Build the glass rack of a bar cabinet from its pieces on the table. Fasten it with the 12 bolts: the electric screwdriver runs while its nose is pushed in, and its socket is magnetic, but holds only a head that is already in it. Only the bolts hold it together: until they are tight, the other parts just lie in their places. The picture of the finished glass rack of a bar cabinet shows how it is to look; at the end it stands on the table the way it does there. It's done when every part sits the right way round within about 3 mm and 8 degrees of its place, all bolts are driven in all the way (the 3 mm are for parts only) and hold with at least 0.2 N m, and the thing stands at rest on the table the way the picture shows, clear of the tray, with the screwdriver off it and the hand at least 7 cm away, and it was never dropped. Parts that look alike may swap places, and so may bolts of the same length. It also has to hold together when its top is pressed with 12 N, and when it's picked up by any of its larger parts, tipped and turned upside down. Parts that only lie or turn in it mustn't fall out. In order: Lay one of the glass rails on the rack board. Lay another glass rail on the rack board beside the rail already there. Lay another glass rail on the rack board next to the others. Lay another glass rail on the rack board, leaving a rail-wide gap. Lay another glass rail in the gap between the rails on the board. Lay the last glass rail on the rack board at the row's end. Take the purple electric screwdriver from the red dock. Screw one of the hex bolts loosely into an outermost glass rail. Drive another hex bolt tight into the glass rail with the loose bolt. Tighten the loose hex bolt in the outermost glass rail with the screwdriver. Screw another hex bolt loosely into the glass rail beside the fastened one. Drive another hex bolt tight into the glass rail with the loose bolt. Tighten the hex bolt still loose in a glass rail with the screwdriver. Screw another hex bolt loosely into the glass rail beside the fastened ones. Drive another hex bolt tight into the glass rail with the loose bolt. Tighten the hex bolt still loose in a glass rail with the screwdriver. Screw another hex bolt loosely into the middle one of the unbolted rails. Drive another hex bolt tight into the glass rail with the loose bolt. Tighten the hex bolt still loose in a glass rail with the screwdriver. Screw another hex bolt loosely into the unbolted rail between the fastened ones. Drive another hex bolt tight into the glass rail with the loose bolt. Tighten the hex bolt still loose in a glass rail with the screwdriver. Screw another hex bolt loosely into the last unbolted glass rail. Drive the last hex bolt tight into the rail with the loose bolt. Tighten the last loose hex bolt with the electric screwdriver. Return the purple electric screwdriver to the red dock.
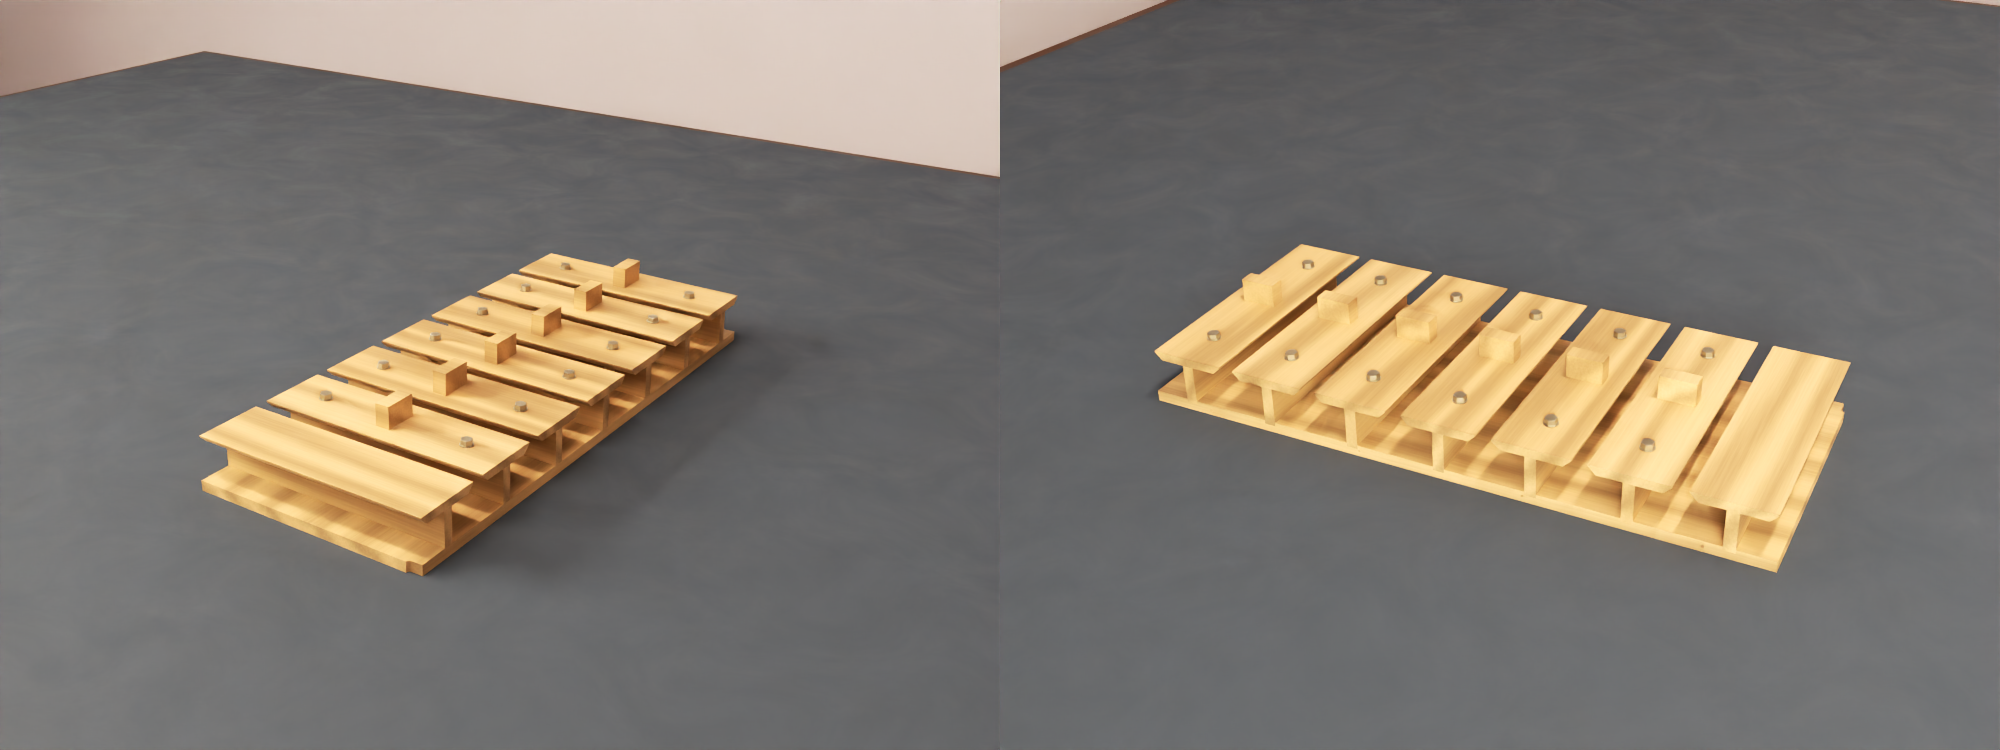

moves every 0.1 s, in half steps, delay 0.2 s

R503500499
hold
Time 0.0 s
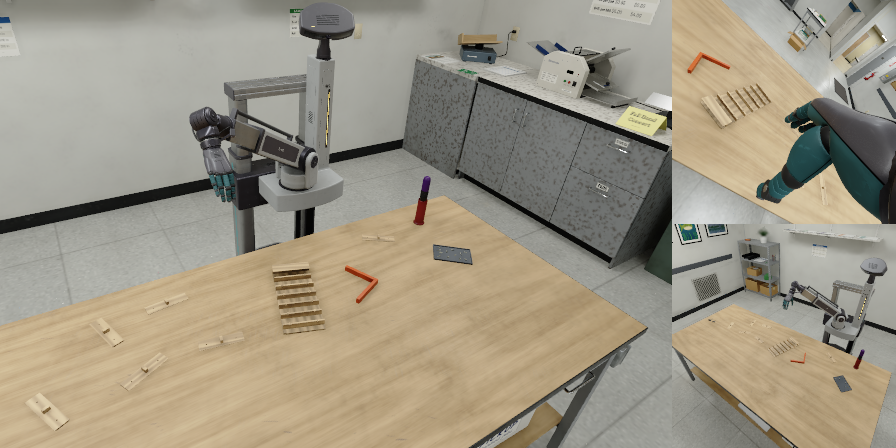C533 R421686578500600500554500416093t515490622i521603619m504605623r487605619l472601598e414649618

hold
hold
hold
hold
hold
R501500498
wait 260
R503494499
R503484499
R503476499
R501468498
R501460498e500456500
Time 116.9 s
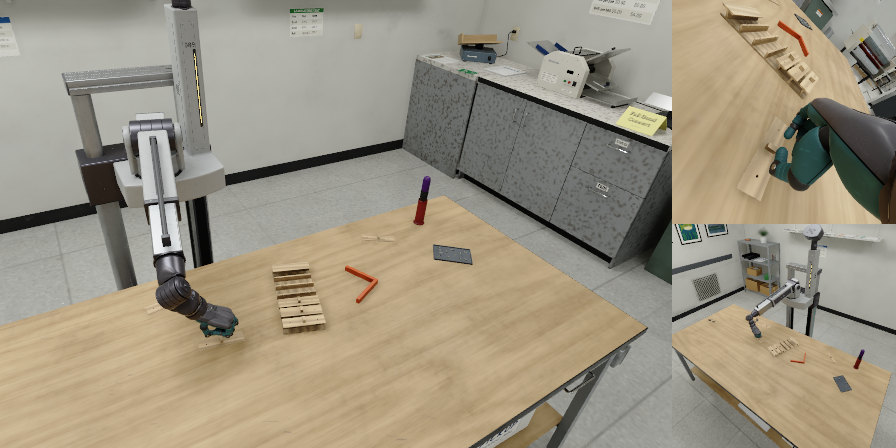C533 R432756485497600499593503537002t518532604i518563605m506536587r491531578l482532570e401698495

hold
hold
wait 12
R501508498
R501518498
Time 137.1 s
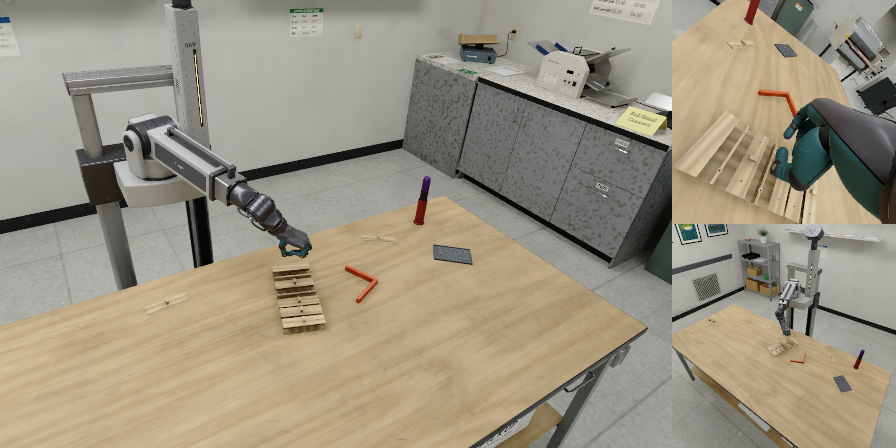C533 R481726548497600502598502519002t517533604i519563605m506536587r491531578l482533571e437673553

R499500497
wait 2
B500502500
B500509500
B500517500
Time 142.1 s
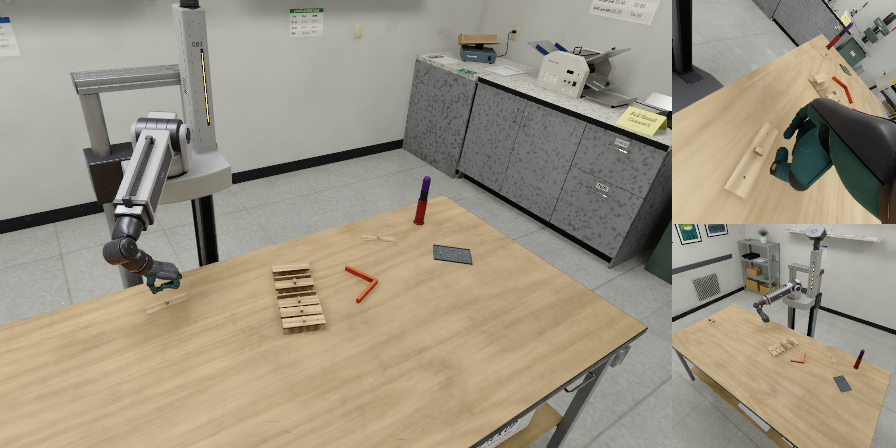C533 R382751522498600498578503562002t517533604i519563605m506536587r491531578l482533571e363693526

hold
hold
hold
hold
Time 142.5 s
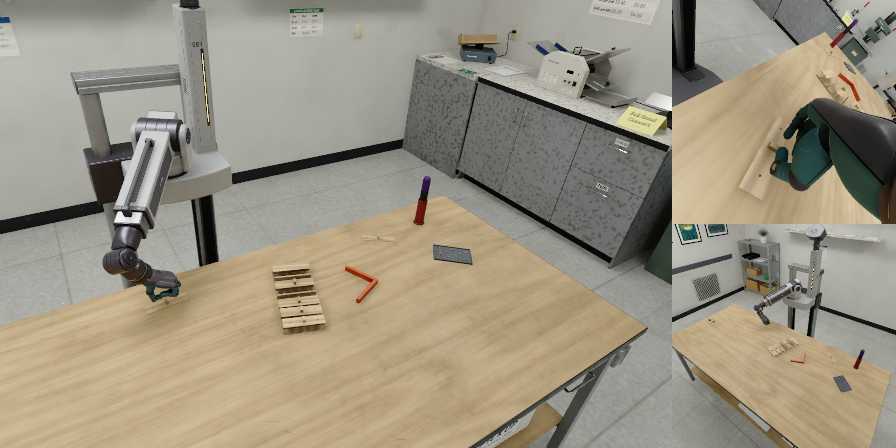C533 R381756522497600498578503562002t517533604i519563605m506536587r491531578l482533571e362696526

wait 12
R501502498
R501512498
R501524498
R503526499
R503522499
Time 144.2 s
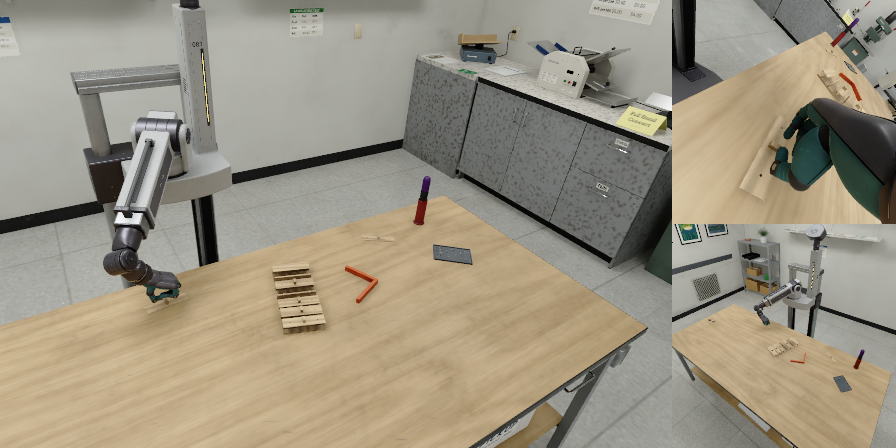C533 R381759522497600498578503562002t517533604i519563605m506536587r491531578l482533571e362699526

R501520498498498499500
R501516498
R501510498500500500500
hold
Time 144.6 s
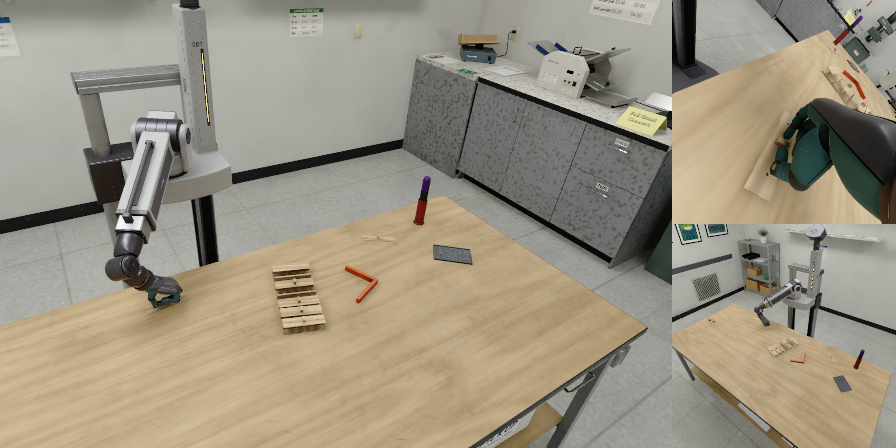C533 R381763522498600498578503563002t517533604i519563605m506536587r491531578l482533571e363702526

hold
Ri499501500
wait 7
Ri499501501
hold
hold
hold
hold
hold
R501500498
R501496498i499501501
Rt500503500i500497500
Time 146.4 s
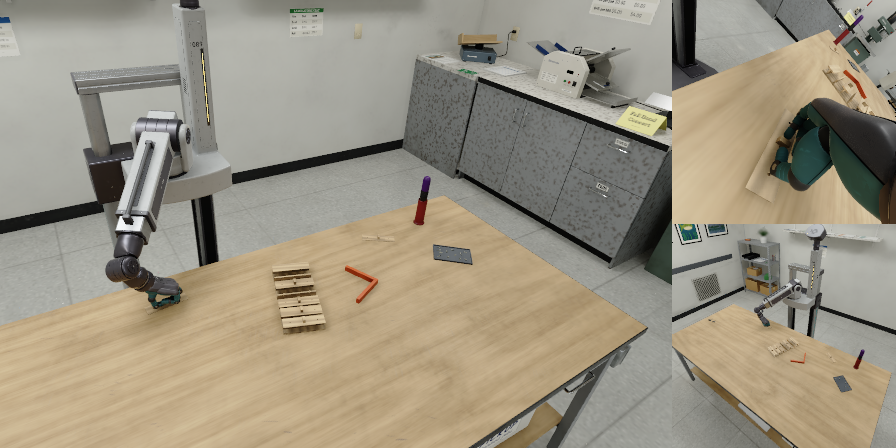C533 R381763522498600498578503562002t517533604i518563605m506536587r491531578l482533571e363702525

Rt501505500i501495499
Ri501495499
Rt500503500i501495499
Ri501495498
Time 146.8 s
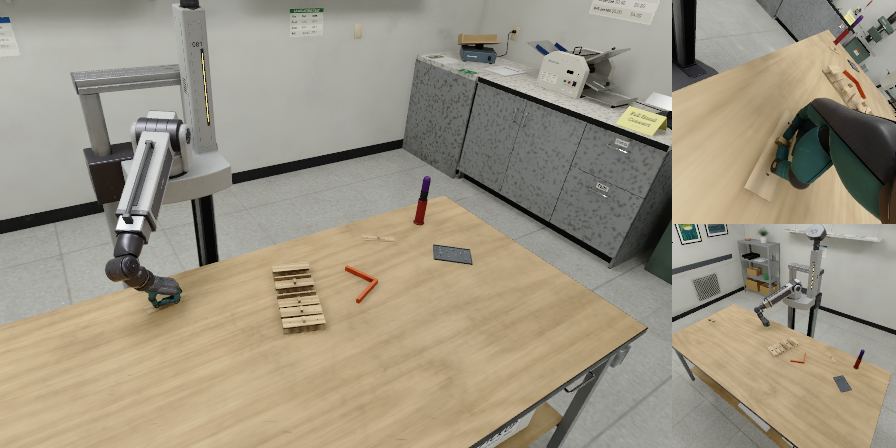C533 R381763522498600498578503562000t518537604i519559604m506537587r491531578l482533571e363702526

Rt500498500i500499499
Rt500500498i500498498m500499498r500500497l501499498
Rt501501498m500498496r500499496l501499496
Rt501503498i501497499m500498496r500499496
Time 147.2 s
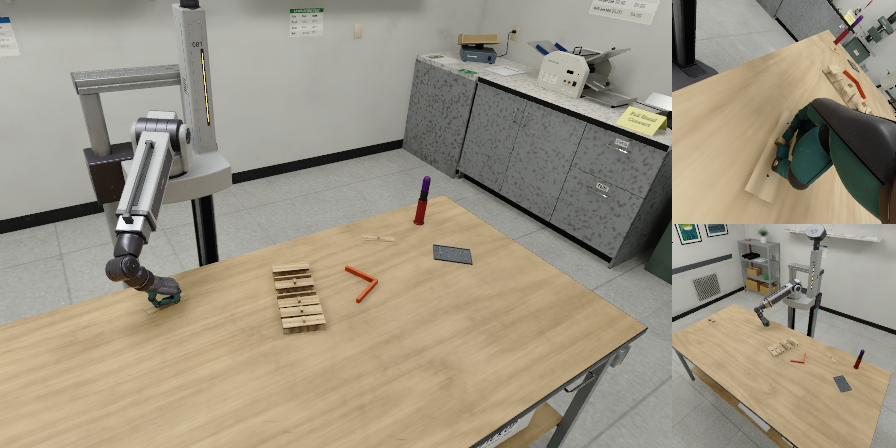C533 R381763522498600498578503562000t517536604i519557604m506536587r491531578l482532570e363702526

Rm500498496r500499496l501499496
Rm500498496r500499496l501499496
Rt500503499i500497499m500498496r500499496
Rm501499496r500499496l501500497
